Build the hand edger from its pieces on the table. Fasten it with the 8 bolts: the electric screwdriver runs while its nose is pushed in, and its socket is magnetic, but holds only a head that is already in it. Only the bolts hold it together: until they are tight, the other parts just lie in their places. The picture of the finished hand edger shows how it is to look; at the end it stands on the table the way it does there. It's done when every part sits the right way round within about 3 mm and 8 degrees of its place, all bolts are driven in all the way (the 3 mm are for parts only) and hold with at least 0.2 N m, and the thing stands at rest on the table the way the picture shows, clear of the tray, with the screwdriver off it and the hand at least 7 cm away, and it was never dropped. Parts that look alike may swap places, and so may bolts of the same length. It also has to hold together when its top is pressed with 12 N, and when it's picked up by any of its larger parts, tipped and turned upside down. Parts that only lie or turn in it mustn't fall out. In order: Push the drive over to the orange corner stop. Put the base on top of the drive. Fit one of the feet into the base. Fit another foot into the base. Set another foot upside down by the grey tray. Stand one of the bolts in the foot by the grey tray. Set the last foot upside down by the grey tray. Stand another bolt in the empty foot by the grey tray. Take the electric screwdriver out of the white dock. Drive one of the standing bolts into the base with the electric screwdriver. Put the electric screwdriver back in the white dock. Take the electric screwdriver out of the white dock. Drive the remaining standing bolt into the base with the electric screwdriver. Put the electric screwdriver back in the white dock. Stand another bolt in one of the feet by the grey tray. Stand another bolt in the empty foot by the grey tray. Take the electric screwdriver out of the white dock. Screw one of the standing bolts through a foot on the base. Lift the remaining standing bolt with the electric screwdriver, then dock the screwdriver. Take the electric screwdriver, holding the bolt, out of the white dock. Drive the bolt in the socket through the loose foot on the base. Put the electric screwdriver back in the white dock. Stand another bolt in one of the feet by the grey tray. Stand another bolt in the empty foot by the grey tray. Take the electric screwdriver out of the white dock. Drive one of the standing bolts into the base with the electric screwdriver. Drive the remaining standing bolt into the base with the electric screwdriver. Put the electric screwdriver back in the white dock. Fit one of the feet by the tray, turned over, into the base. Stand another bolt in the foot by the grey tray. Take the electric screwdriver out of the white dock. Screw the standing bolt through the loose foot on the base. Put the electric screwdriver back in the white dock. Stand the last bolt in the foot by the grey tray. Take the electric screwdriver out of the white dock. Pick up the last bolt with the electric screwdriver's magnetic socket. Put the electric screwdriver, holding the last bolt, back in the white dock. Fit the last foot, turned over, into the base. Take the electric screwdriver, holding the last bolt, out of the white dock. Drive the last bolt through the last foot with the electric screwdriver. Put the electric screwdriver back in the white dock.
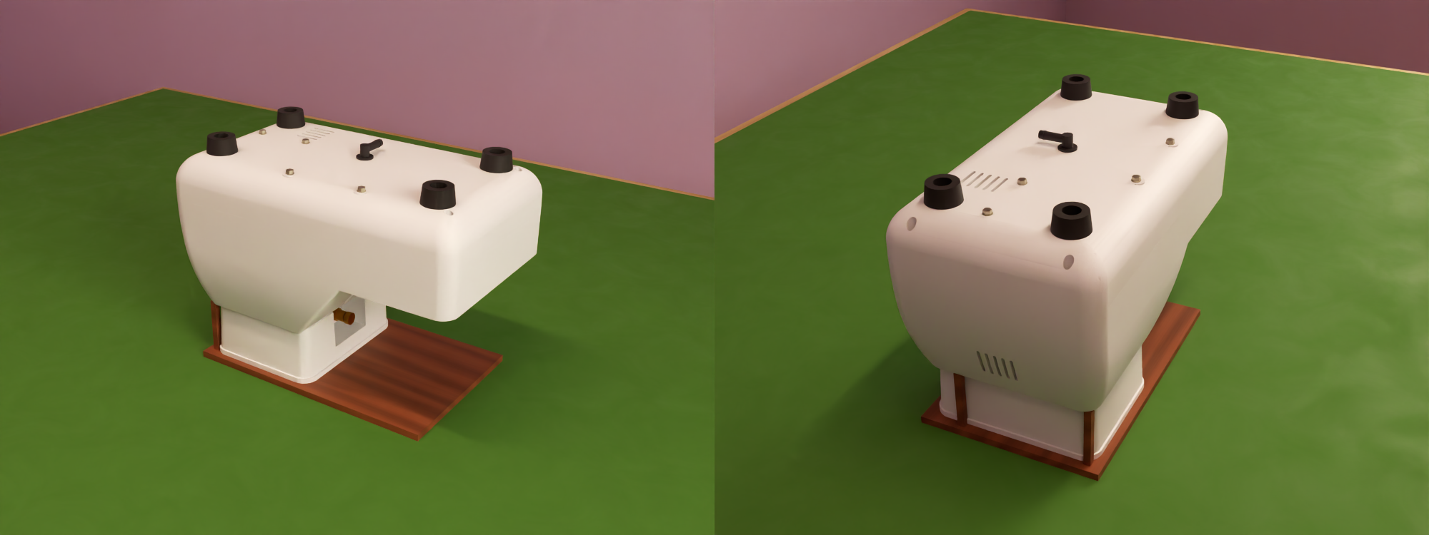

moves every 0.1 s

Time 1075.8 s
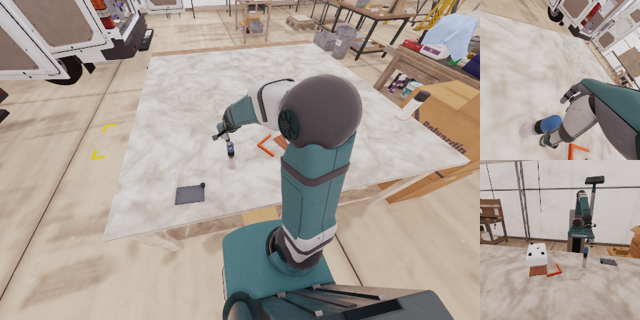C553 R483641381508600496453507588049t515500625i515585620m506543574e525535295

R461530485500494503500t500511485i501490490
R459530485500494503500t500510485i501491497
R460528483500494503500t501512490i502488500
R462527481500494503500t501511495i501488500
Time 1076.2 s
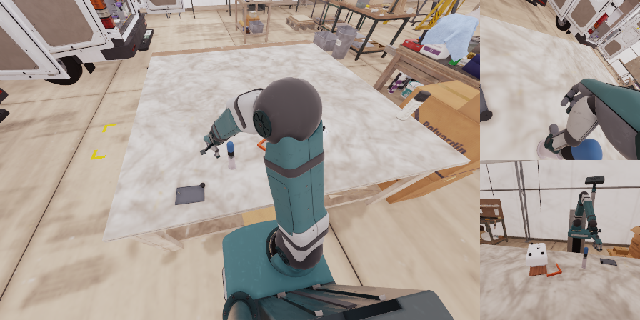C553 R465655374504600497444505583025t516516608i517569608m506543574e516540301

R463527480500494503500t501510498i501489500
R464526479500495503500t501509499i500495500
R464526476500495503500t501507500i500496500
R465527473500494503500t501508500i500498500
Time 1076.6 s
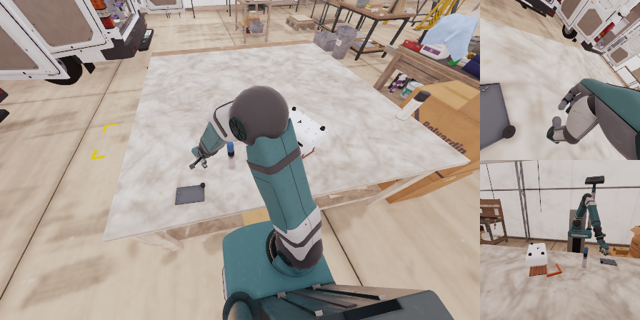C553 R450667366501600496437503578008t517529607i518560608m506543574e506545305

R466527471499494503500t500508500
R468525471499495503500t500499499i501496498
R469525472499495503500t501503497i502491496m500500497
R470525473499494503500t501508494i502488493
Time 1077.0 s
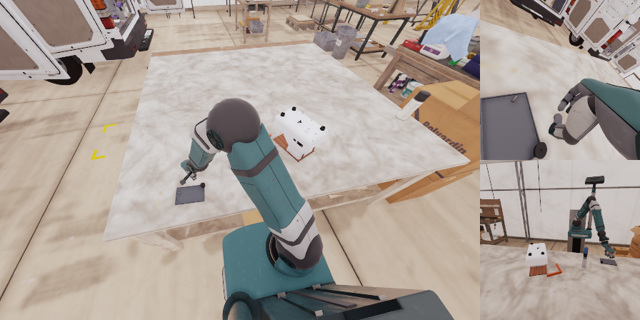C553 R438677355498600495431502573002t517533606i519556607m506543574e495551306

R470525473499495503500t501510495m500500497
R472523474499495503500t500496503i499507504m500500499
R478518479499496502500t499498502m500500502
R486512486
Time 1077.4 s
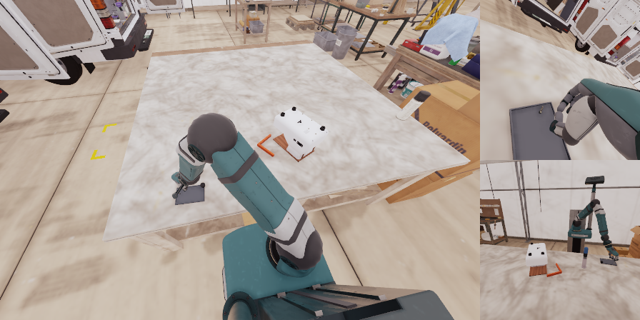C553 R425688344495600494426501567000t518535605i519555607m506543571e486559306

R493505493500499501500t499501501m500500502
Rt500500501m500500502
Rt500500501
R500500499
hold
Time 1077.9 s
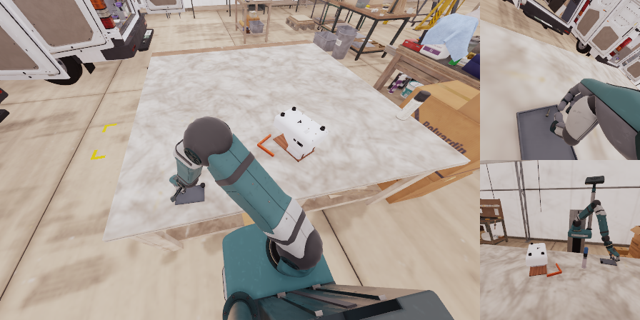C553 R423689342494600493425500566000t517536606i519557608m506543574e484560305

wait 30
Rt500501500
R499501499499502501500
R498503498497505503500t500501500i500499500
R496505497495508506500i500498499
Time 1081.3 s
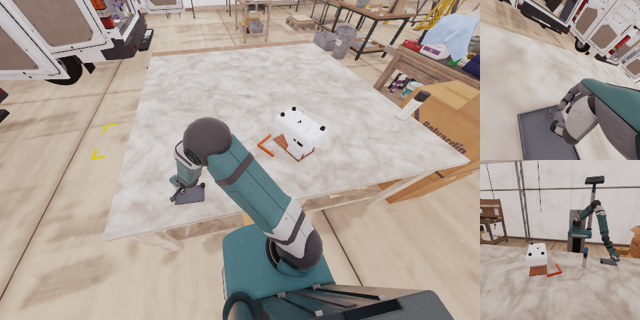C553 R422690342492599492427500569000t517537606i519557608m506543574e484560305

R495507497494511508500t501503499i501496498m500500498
R495509496493513509500t501504498i501495498m500500497
R495510495493512509500t501504498m500500497
R495509495494510507500t500503499i500497499m500500497
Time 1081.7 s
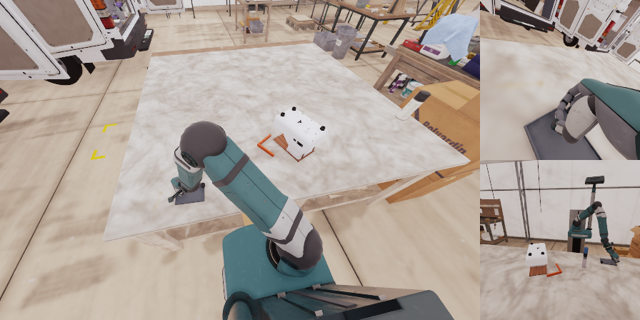C553 R420693340479597485439499579000t518540605i520553606m506543572e481564306

R497508496495507505500t500503499i500497499m500500497
R499507498497505504500t500503499i500497499m500500497
R501507499t500504499i500497499m500500497
R502506501i501497499m500500497
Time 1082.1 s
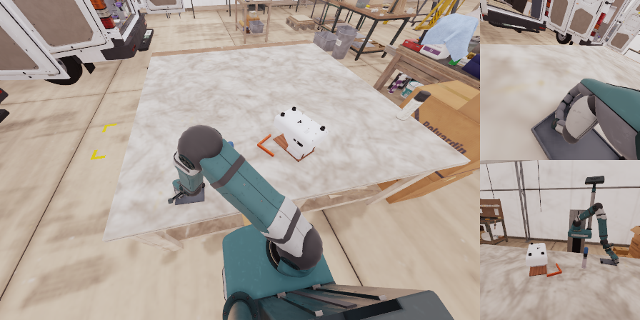C553 R418697338471594482447500585000t518541605i519552606m506543568e479567307

R504503503500501500500i501496498m500500497
R506501504t501504498i501496498m500500497
R507500504500501500500m500501498
R508499505500502500500m500501498
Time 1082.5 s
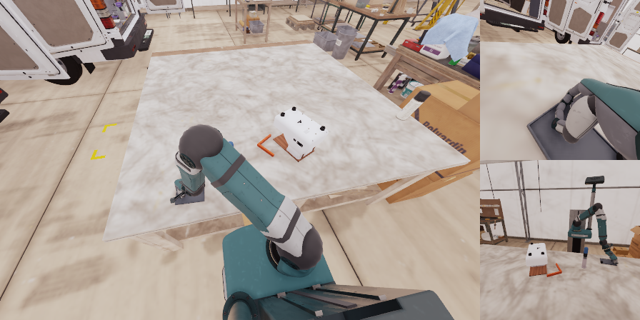C553 R420698340471594482448500586000t518541605i520552607m506543564e479567308

R509499506500502500500m500501499
R510500506500502500500m500501499
R510500506500502500500
R508498505500502500500
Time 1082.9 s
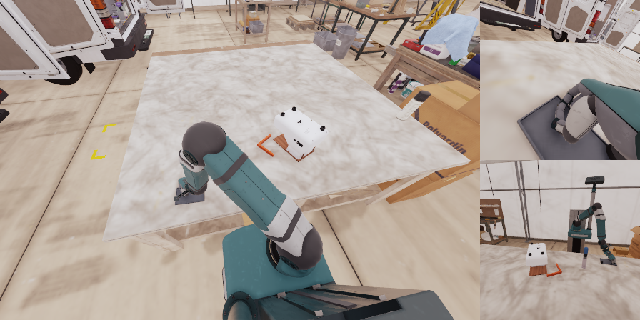C553 R424697342470594483451500587000t518541605i520552607m506545563e481566310

R505494504
R503491504501499498500
R502490505503496496500
R502490508505492494500
